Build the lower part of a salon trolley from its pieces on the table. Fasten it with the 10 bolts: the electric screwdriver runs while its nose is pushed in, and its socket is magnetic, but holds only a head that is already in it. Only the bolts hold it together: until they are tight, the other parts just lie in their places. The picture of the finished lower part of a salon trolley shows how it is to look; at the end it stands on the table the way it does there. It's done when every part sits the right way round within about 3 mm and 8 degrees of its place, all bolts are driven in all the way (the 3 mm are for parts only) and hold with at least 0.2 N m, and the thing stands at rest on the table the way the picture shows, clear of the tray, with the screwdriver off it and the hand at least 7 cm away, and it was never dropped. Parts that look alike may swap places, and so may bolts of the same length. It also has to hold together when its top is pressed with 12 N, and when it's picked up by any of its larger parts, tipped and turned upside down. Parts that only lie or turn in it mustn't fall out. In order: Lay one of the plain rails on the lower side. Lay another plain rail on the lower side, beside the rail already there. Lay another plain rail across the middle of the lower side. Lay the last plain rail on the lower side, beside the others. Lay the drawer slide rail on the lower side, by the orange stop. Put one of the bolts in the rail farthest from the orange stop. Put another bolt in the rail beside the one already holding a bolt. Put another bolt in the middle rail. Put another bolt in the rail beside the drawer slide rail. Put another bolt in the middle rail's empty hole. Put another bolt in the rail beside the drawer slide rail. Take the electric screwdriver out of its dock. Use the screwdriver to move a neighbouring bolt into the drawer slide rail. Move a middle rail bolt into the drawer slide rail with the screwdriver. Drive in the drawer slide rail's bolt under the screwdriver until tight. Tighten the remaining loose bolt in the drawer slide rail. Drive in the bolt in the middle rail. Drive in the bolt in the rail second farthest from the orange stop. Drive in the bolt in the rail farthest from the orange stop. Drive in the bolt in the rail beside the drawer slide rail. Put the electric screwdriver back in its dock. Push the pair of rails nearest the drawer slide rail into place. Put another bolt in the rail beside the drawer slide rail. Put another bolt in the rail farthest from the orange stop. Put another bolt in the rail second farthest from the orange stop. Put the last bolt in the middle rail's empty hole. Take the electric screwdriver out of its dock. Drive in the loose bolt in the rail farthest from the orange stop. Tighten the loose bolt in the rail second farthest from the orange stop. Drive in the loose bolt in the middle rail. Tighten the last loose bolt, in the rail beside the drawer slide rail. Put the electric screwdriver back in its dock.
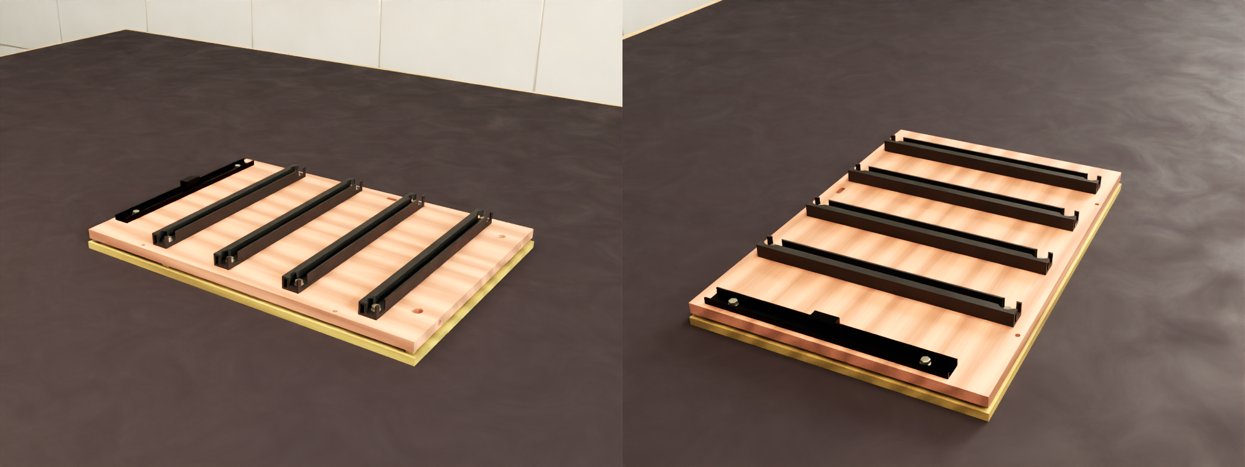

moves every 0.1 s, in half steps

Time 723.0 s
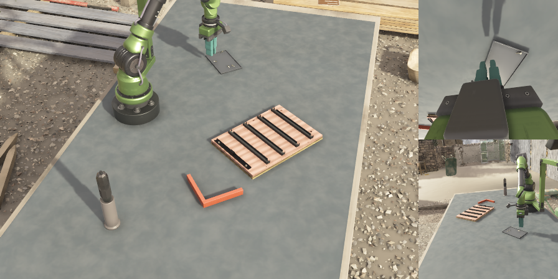C541 R495792713499600499556501583010e464685663

R502522506
R503510501500500500500
hold
R500500500
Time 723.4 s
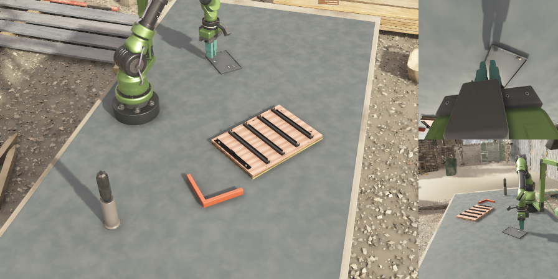C541 R496795714499600499554501584010e465686664

hold
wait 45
R502500499
R507502496500498500500
R514504491
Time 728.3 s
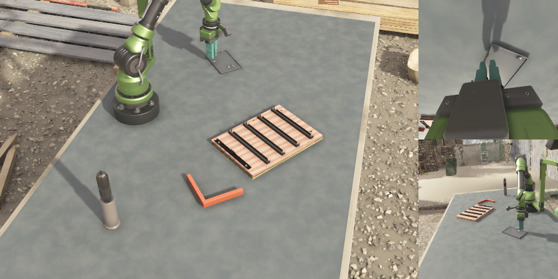C541 R497795713499600499554501584010e465686664

R523506487500496500500
R530510482500494500500
R530512482500494500500
R525512486500494500500
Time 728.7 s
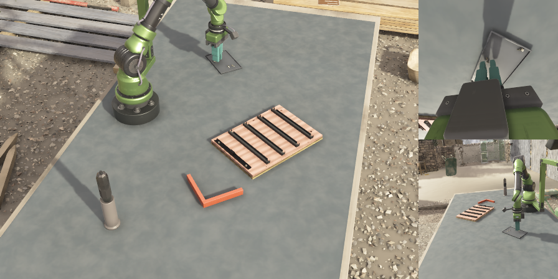C541 R502797710499600499551501586010e469688663

R516514491
R509514495
R503510497
R500506500
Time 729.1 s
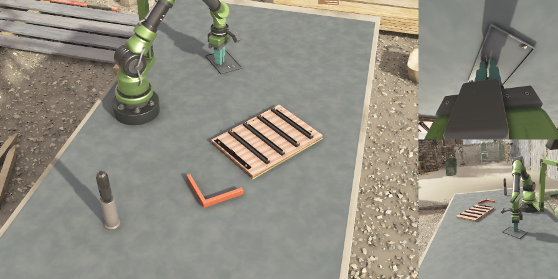C541 R504800709499600499550501587010e471689663

hold
R500500500
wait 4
R498500501
hold
hold
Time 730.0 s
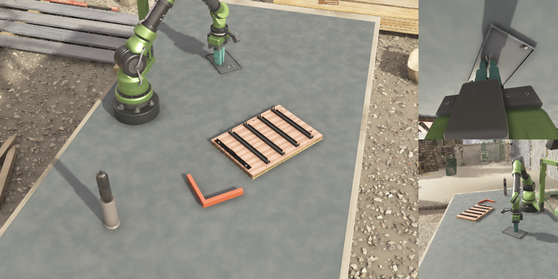C541 R504800709499600499550501587010e471689663

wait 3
R500500500500500500497
hold
hold
R500500500500500500508
R500500500500500500497
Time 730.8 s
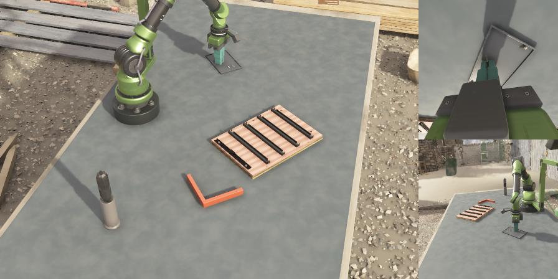C541 R504800709499600499550501587006e471689663

hold
R500500500500500500497
hold
hold
hold
R500500500500500500508
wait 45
R500500500500500500504
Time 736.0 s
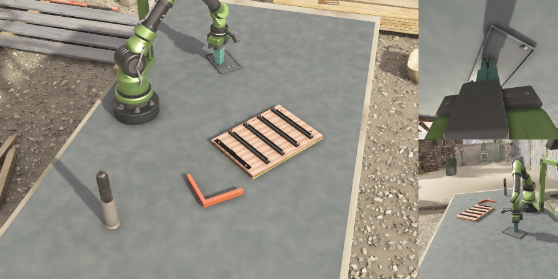C541 R504800709499600499550501587006e471689663

R500494500
R499484498
R498468494
R498454488499500498500
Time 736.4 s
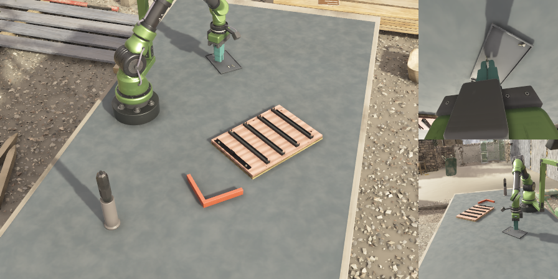C541 R504795708500600499550501587006e469688662

R501450470496504495500
R503452443493508490500
R506458417491510484500
R505460400488512483500
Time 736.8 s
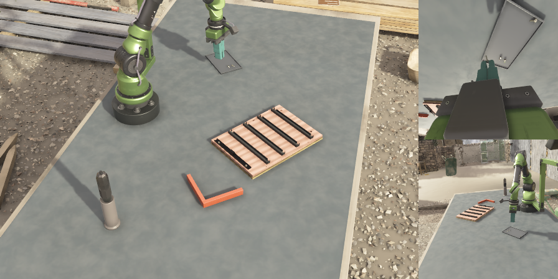C541 R504786697507600495554500584006e461680654

R505464396486512481500
R505466394484512482500
R507466393484514482500
R509466393484514482500
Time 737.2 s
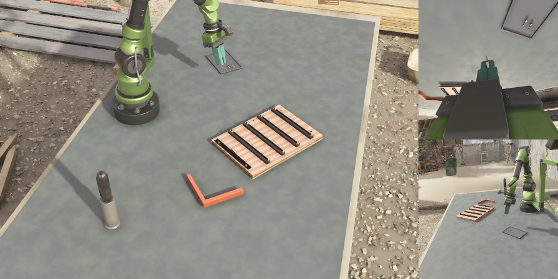C541 R506778672521596483563500578006e448673646

R512470390481514481500
R513476387481516479500
R513484387478518477500
R513492385476520476500
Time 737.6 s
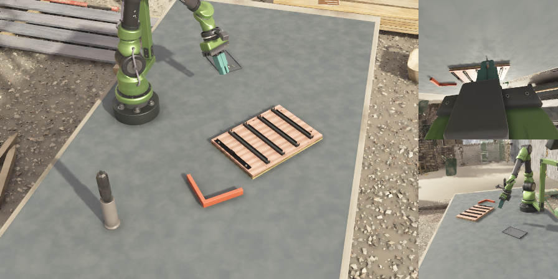C541 R509773648533588467571500570006e440670640

R515494385474520477500
R515496385472518477500
R516494384473518479500
R517494386473518481500
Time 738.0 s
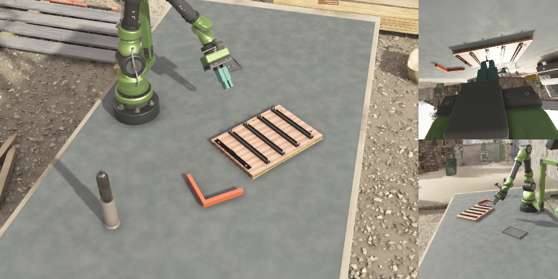C541 R511772627539576449579500561006e440670638

R525498390476516482500
R535504395479514486500
R543508397482512489500
R548512397482510491500
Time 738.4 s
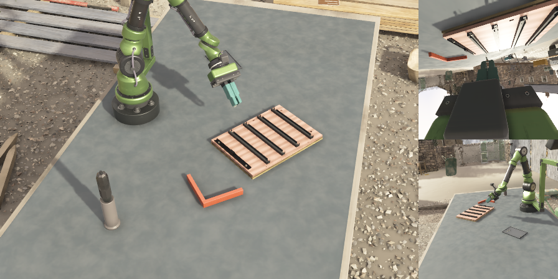C541 R518773604540563434585500552006e450673639

R550514399482510491500
R551514401484510490500
R551514401484508490500
R552514398484508490500
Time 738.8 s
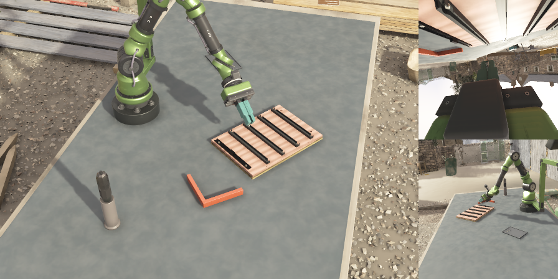C541 R530776580539551423589500545006e466680638

R552514398483508493500
R551514401483510493500
R544518413486508494500
R534528433488506495500
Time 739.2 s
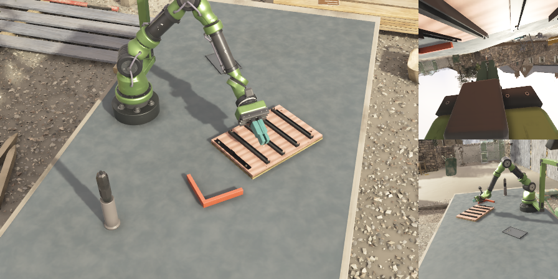C541 R540779561536541416592500539006e481690634

R521536458492504496500
R511540482
R505534496
R502522499
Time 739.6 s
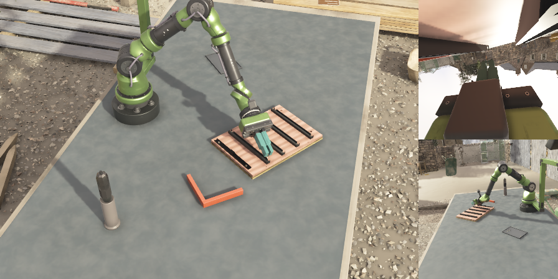C541 R542787557535538415592500538006e489698632

R502510499
hold
R500502500
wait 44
R501502502
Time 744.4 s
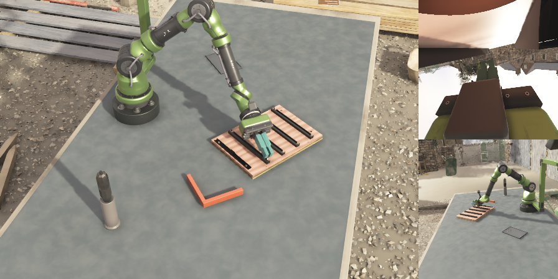C541 R542787557535538415592500538006e489699632

R501506502
R501508502
R501510502
R501510502
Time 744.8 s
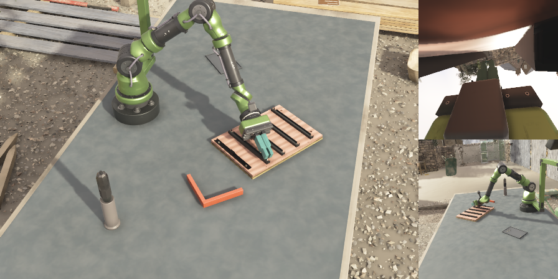C541 R542789557535538415592500538006e490700632

R501508502
R500506500
R500504500
R500504500
